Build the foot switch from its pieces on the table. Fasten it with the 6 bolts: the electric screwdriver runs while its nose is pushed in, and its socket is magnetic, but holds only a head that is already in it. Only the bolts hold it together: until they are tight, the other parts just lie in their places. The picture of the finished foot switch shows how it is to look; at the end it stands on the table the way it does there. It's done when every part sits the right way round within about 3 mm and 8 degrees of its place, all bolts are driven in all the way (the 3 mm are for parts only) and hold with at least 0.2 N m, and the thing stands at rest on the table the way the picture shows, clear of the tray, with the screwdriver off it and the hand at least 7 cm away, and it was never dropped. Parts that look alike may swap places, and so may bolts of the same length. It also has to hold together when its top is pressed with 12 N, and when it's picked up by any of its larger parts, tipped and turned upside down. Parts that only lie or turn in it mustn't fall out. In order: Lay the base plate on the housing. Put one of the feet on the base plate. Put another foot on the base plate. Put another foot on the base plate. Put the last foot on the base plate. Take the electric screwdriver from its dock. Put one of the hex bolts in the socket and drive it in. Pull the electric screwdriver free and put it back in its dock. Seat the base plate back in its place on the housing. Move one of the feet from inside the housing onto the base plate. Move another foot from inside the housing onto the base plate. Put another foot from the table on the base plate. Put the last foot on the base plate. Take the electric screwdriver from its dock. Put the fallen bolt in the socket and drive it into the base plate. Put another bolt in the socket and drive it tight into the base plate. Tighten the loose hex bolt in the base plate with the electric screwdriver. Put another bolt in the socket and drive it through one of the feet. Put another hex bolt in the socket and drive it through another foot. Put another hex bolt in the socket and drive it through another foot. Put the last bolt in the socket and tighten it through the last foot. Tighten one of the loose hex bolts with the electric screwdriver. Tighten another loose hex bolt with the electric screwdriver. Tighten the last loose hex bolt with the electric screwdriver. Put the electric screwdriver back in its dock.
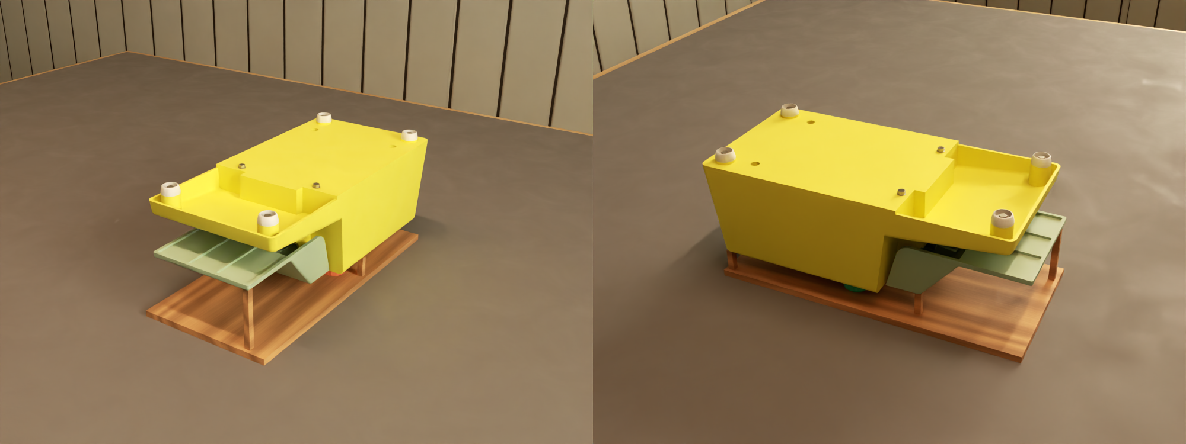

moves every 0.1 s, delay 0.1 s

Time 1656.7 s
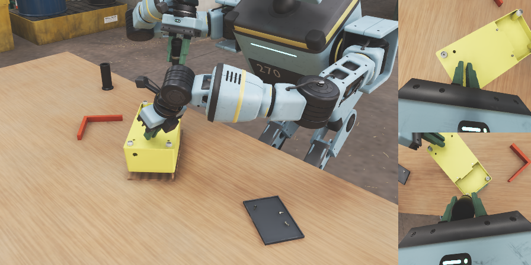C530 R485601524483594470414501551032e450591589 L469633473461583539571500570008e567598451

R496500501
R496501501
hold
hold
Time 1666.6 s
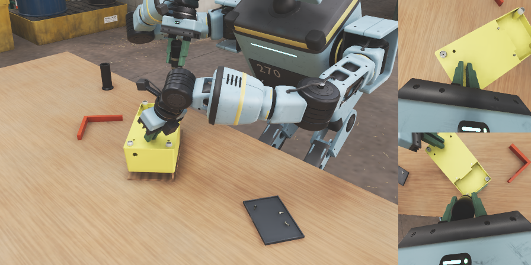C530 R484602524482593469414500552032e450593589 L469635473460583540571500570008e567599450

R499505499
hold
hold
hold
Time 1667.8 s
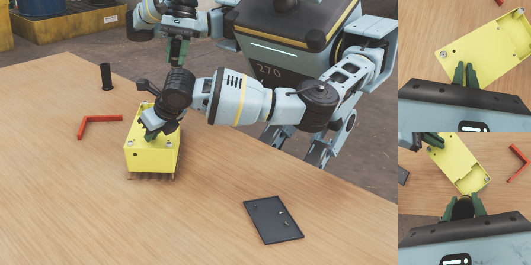C530 R484601524482594470414500551032e450591590 L469635473460583540571500570008e567600451

R500487499
R499491499
hold
R500499500
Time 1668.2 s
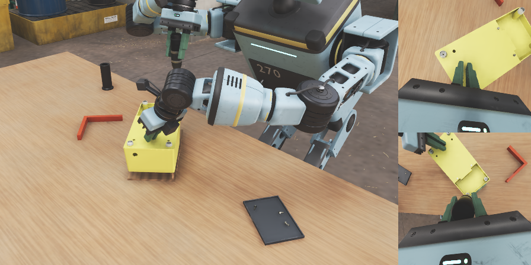C530 R484597524482594470414500552032e450586590 L469635473460583540571500570008e567601451

hold
hold
hold
hold
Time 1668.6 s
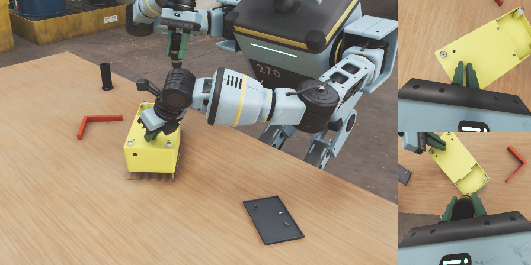C530 R484597524482594470414500552032e450586590 L469635473460583540571500570008e567601451

hold
hold
hold
hold
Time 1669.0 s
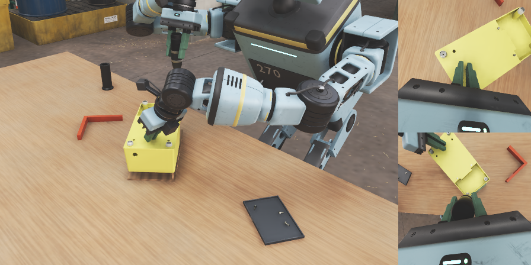C530 R484597524482594470414500552032e450586590 L469635473460583540571500570008e567601451

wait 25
L500506499
L501504499
L503499497
L510492494498500498500
R500499500 L519485489497499497500
L529482483497499495500
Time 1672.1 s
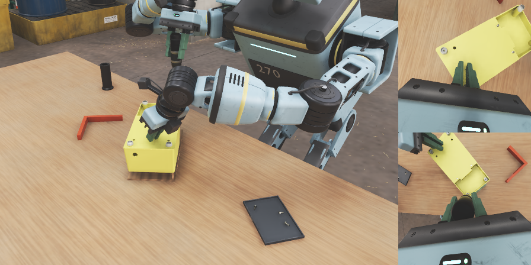C530 R484597524482594470414500551032e450586590 L472633471462584538571500570008e568600450

L538484477496499494500
L544488473495499494500
L548495471494499493500
L550499470494499493500
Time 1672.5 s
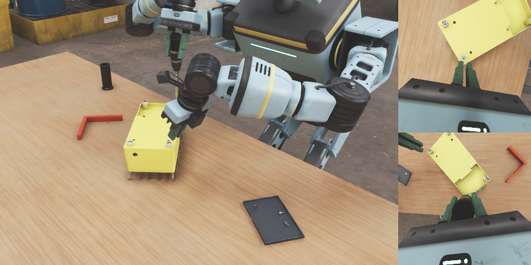C530 R484597524482594470414500552032e450586590 L488627461468589531569499572008e579595442

L550503470495499493500
L549507470495499492500
L548510470494498492500
L548513470494498493500
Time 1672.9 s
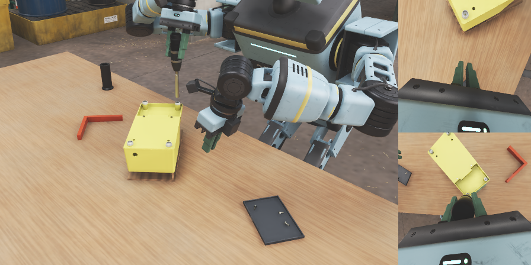C530 R484597524482594470414500552032e450586590 L510629448477595523568498573008e596593434

L548516470494499493500
L547517471494499493500
L546519472494499493500e535500496
Re500497502 L546522472494498493500
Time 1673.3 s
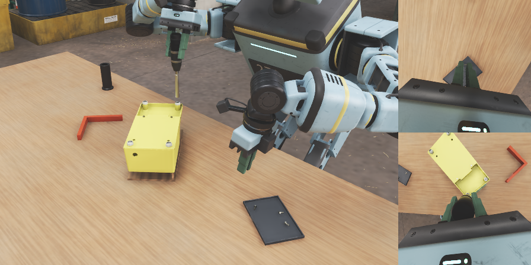C530 R484597524482594470414500552032e450586590 L530635435486598514566499575008e612595431

L544525474494498493500e532505500
L540528475494499494500
L536533478495499493500
L527526482496499495500
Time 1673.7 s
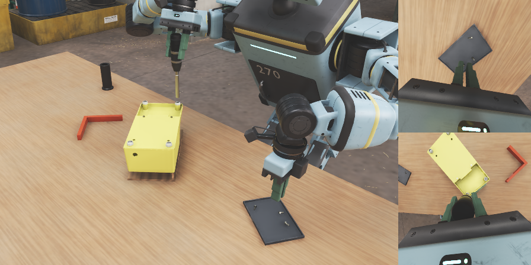C530 R484597524482594470414500552032e450586590 L549647423496600505564499577008e626597431

L519524489497499497500
L510517494498499498500
L505510497
hold
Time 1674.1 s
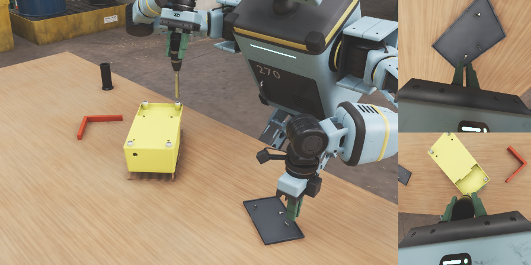C530 R484597524482594470414500552032e450586590 L556656419500600501563499578008e632600431

hold
hold
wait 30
L498502502
L496505503500501500503
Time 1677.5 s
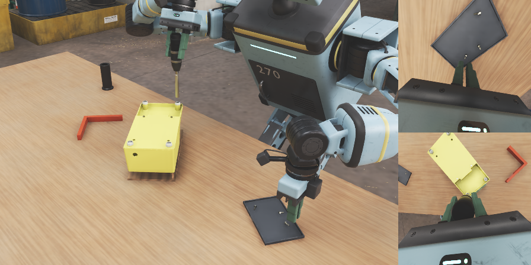C530 R484597524482594470414500552032e450586590 L556656419500600501563499578008e632600431

L494509505
L492512507499501500500
L493513506
L496511503
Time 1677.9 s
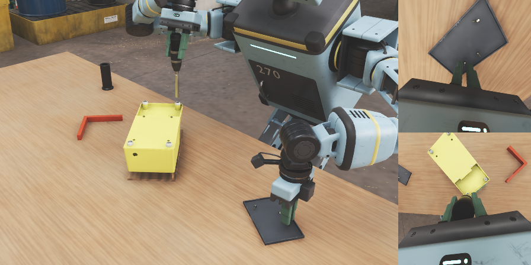C530 R484597524482594470414500552032e450586590 L553661421501600500564500577011e630601431

L498508501
L499504501
hold
L500501500
hold
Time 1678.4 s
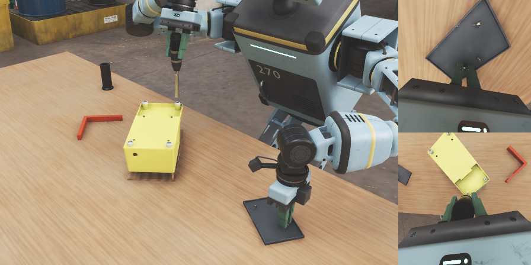C530 R484597524482594470414500552032e450586590 L552663422500600500564500577011e628603431

hold
hold
hold
L501501500
L501501499500501500497
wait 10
L500500499
L498499499
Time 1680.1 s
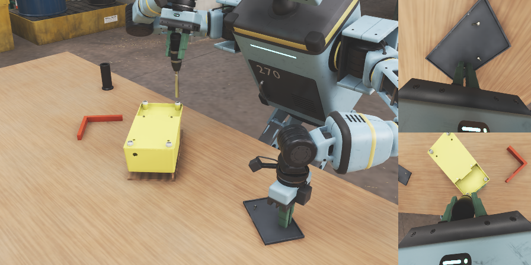C530 R484597524482594470414500552032e450586590 L552663422500600500565500576007e629603431

L495499498
L495500499
L497501499500500500505
hold
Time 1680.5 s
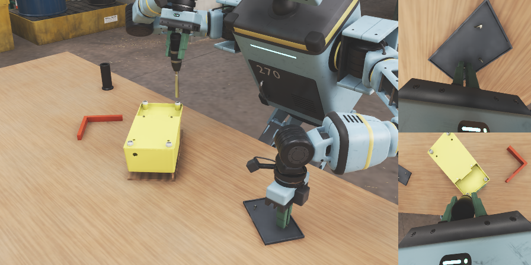C530 R484597524482594470414500552032e450586590 L551663421500600500565500576007e627603431

L499501500
hold
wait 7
L500498499
L501494499500500500497
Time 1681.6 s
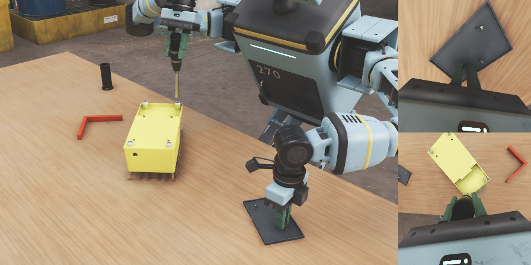C530 R484597524482594470414500552032e450586590 L550663421500600500565500576012e627603431

L502489498
L504485496
L506484495
L506486495e505491500
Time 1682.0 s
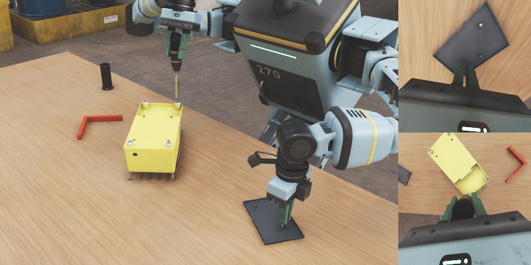C530 R484597524482594470414500552032e450586590 L552658420500600500565500576007e627601431

L504492497
L503498498
hold
hold
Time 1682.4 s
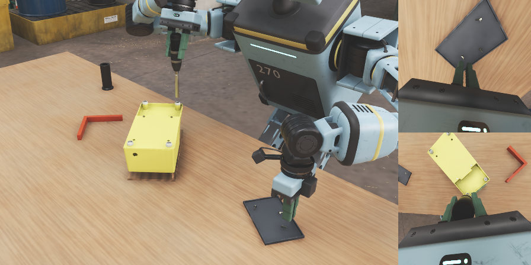C530 R484597524482594470414500552032e450586590 L553655419500600500565500576007e629599431

hold
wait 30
L500500500500499500500
L500501500500497500500
L500503500500494500500
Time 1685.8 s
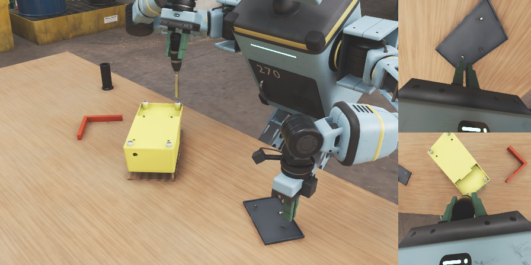C530 R484597524482594470414500552032e450586590 L553655418500600500564500577007e629599431

L500505500500489500500
L500507500500484500500
L500508500500482500500
L500508500500482500500
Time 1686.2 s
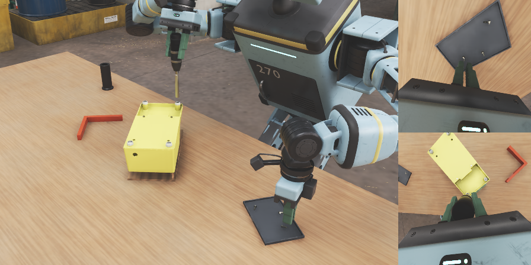C530 R484597524482594470414500552032e450586590 L553658418501600500548500588007e629600431

L500508500500483500500
L500509500500485500500
L501509500500489500500
L501508500500494500500
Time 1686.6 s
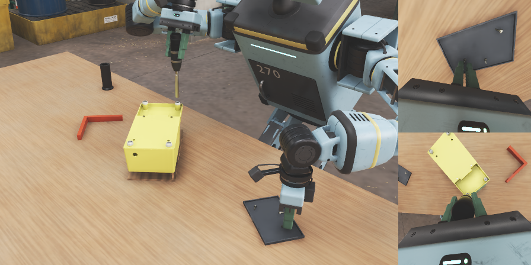C530 R484597524482594470414500552032e450586590 L553662418501600500526500597007e629602431

L500505500
L500503500
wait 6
L501502499
L501501499500500500497
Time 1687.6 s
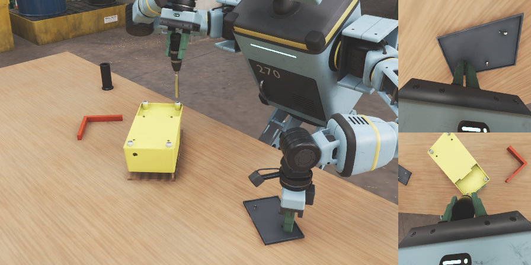C530 R484597524482594470414500552032e450586590 L553663418501600500523500597007e629603432

hold
hold
hold
hold
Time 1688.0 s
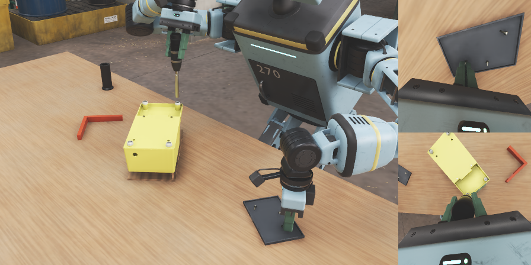C530 R484597524482594470414500552032e450586590 L553663418500600500523500597002e629603432

hold
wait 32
R501498498
R503497494498500499500e500494501 L500498500
R506494486495501496500e501490502 L500494501501501501500e501495499
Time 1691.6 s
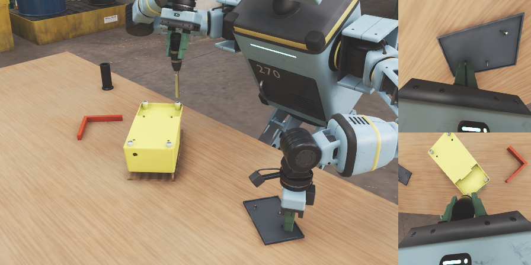C530 R484597523482594470414501551032e450586590 L554663418500600500523500597002e629603432

R509491477492501493500e502487500 L498486504502503503500
R513490467489501491500e502488496 L494479508504506505500e504492500
R516492458486502488500 L491475514506509507500
R519495453485502486500 L488472520508512509500
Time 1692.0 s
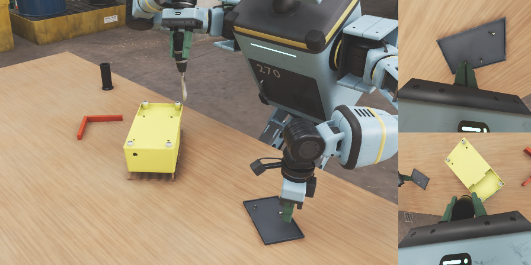C530 R488594512492590458416517552032e451581589 L552657421495600505529497596002e630600431

R521497450484502485500 L484467525509514513500
R522504450485502484500 L482471531510515515500
R522510452485501483500 L479474533509516516500
R522515455485501483500 L477478534509516516500
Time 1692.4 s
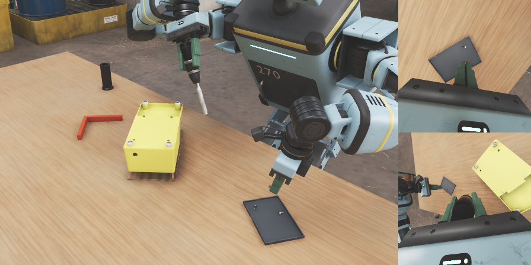C530 R497594490510578439425546547032e453588580 L545644432479596520550493586002e633599431

R522519460487501484500 L476481534508514515500
R521520466489500487500e507530489 L477484531506512514500
R518518474491500490500 L480488526505509512500
R513514482494500493500 L485491519504506508500
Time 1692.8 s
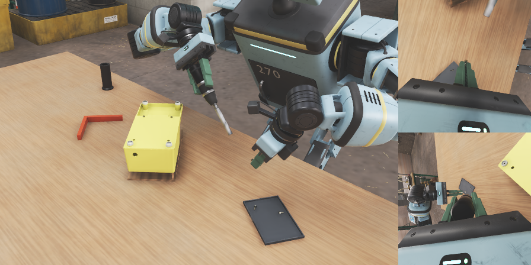C530 R506602474524563426437568537032e455602573 L535636446465586536567497574002e631601431

R509511489497500496500 L491496512502504504500
R505506494 L495497506501502502500
hold
hold
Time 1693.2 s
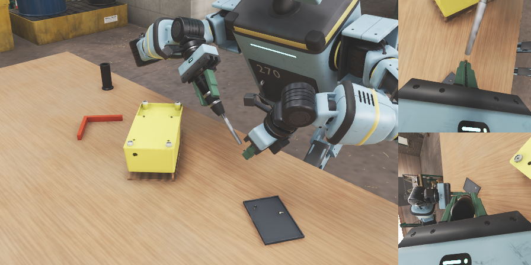C530 R509606469527558423441573534032e457607570 L531634451462583540571499570002e629602431

hold
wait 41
R501501499
R502502499
R503504498
